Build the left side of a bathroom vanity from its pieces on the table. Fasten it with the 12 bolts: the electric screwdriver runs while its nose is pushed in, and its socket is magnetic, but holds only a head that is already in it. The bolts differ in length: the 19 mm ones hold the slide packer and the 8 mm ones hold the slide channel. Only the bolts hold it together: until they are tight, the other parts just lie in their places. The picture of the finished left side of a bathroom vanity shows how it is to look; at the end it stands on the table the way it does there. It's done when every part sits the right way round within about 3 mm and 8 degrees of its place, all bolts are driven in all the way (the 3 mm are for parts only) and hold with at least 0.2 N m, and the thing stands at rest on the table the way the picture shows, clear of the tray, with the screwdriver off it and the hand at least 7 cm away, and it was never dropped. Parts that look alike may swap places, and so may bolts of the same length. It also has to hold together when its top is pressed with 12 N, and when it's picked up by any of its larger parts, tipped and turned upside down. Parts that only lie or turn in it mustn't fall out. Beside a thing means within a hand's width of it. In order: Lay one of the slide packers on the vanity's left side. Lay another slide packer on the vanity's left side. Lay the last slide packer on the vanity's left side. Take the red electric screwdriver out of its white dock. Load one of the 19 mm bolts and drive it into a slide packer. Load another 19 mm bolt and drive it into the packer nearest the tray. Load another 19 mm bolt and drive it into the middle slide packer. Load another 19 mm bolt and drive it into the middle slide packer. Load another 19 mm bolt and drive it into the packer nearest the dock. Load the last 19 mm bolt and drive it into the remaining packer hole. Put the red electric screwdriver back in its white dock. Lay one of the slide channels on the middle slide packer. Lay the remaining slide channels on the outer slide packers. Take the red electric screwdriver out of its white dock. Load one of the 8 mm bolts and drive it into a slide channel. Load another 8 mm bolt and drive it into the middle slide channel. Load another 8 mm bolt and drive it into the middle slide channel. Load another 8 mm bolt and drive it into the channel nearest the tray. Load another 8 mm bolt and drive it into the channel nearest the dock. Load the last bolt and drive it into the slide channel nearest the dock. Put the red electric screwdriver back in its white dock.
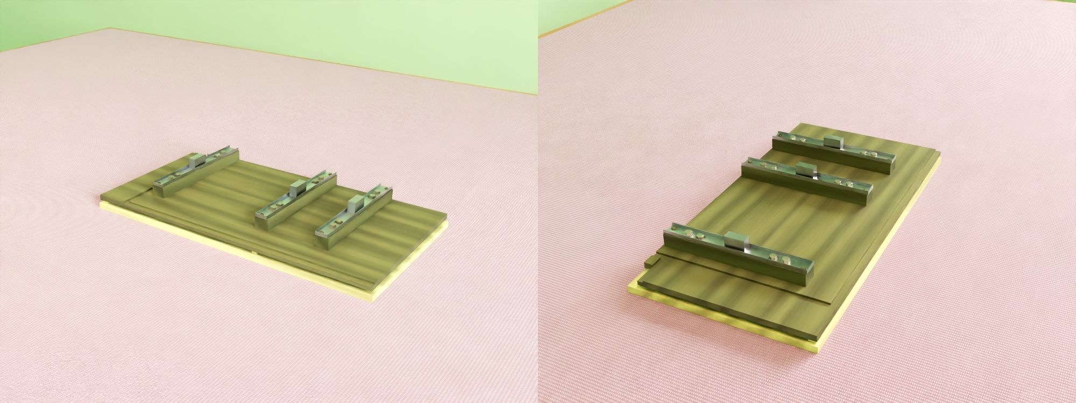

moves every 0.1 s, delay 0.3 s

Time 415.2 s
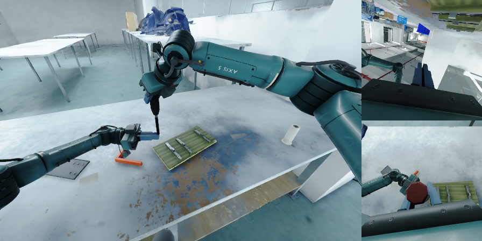C534 R475551359454576546571500571030e571525315 L479590355600501502497501600003e400567285

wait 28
L499500500500500499514
L499501500500500499507
L499502500
hold
R503503501 L495502500500500500500
R507508502 L488504500
R515519503 L476507500505501503500
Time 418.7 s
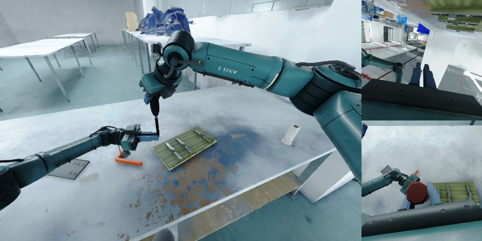C534 R475552359454577545571501571030e571525315 L478591355600501503497501600009e401568285

R519528504 L466511498511502507500
R524535505 L458514498520504513500
R527538506 L452516499527505518500
R527538506 L450517500532507522500
R524534504 L449518500532510523500
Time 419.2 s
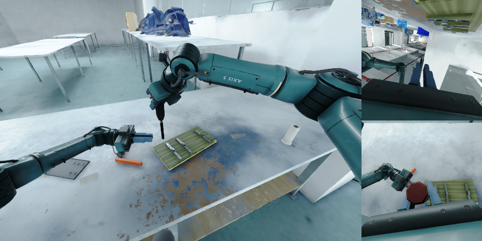C534 R480560360455577545571500571030e576529315 L470594354600505502499493600009e399567284

R519528502 L449517500531512524500e490480497
R513523501 L448517501530513524500
R507518500 L447516501528514525500
R503515500 L447518501525516526500
R500510500 L448517501523518526500
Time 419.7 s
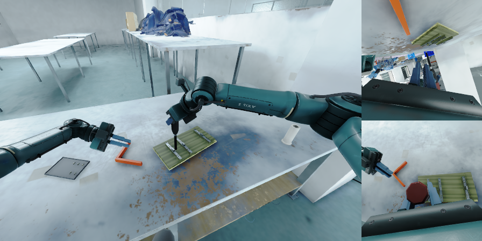C534 R492578363454577545570500571030e588540312 L444603354591542500524447581009e392559282

R500506500 L448516501521520526500
R500503499 L446515501518521527500
L445515500514522528500
L445515500511522528500
L446515501508523527500
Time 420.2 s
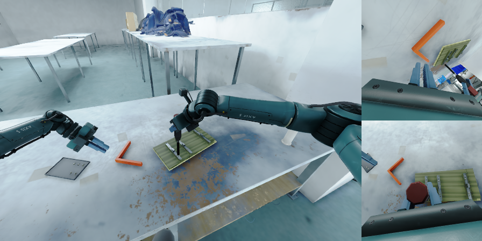C534 R494586363454577545570500571030e589544311 L416612355564577504570440539009e388552280

R500499500 L449514501504522526500
L455512501502520523500
L465512501501515518500
L475516500500511513500
L485517499500507508500
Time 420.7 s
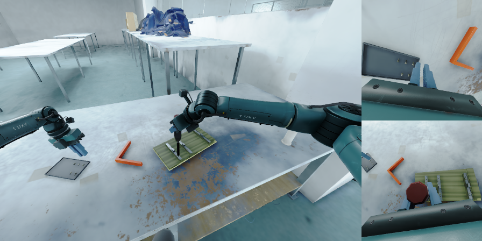C534 R494587363454577545571500571030e590544311 L388620355521598502598479496009e389549281

L493515499500503504500
L498510499
hold
hold
hold
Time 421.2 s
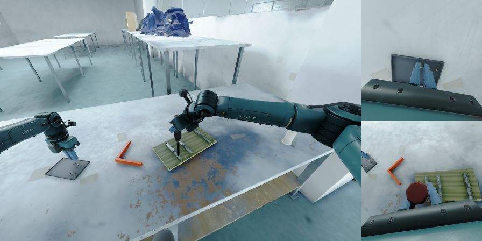C534 R494587363454577545570500571030e589544311 L376627354500600501598500478009e392551284

hold
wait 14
L500502500
R501500499 L500505499
R501502499 L501506499
R500503499 L501505499
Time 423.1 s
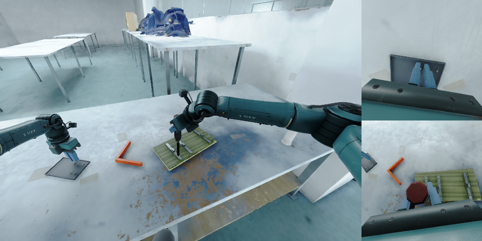C534 R494587363454577545570500571030e589544311 L376628354500600501598500478009e392552284

R499503499 L500504499
R499502499 L500505499
R499502500
R499501501
R500500500
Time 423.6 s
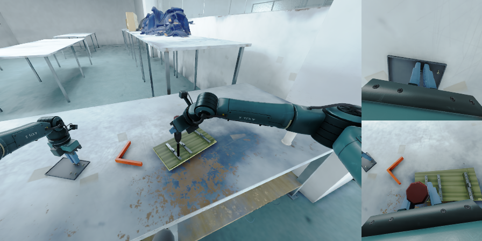C534 R494588363454577545571500571030e590544311 L376631354500600501598500478009e392553284

R500501498
R501501499
R502501500
R502501501
R501502501
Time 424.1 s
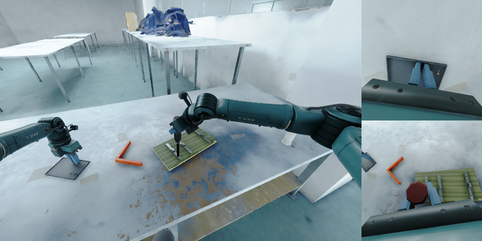C534 R494588363454576546570500571030e589545311 L376632354500600501598500478009e393553284

hold
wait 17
R500503500 L500501500
R500506500 L500502501500500500491
R500508500 L501503501
R500508500
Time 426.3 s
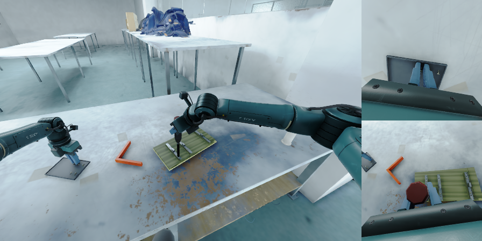C534 R494589363454577545570500571030e590545311 L376632354500600501598500478009e393553284

R500508500
hold
hold
hold
hold
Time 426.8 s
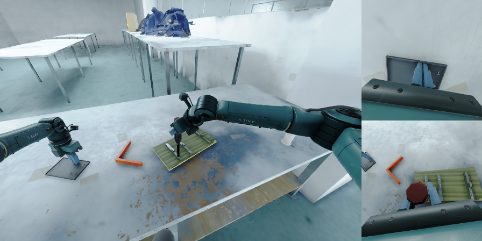C534 R494590363454576546570500571030e590546311 L376632354500600501598500478002e393554285

hold
hold
hold
hold
R500506501
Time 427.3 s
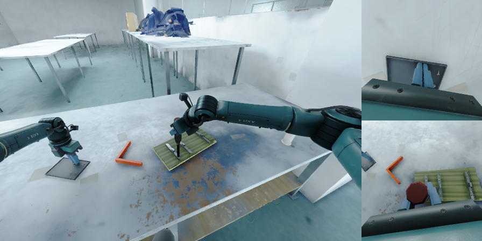C534 R494590363454576546570500571030e590546311 L376632354500600501598500478002e393554285

hold
hold
hold
R500506501
hold
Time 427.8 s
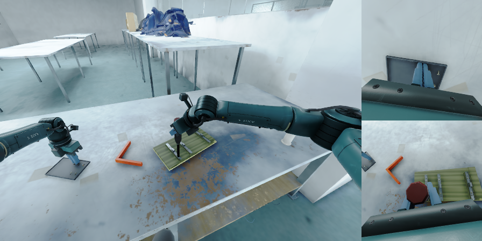C534 R494590363454576545570500571030e590546311 L376632354500600501598500478002e393554285

hold
R500506501
hold
hold
hold
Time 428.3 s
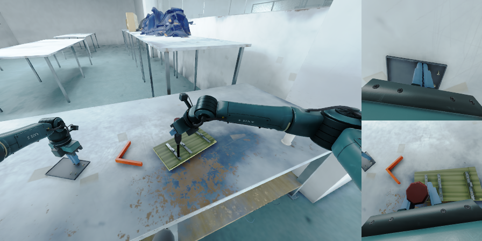C534 R494590363454576545570500571030e590546311 L376632354500600501598500478002e393554285

R500506500
hold
R500506500
hold
hold
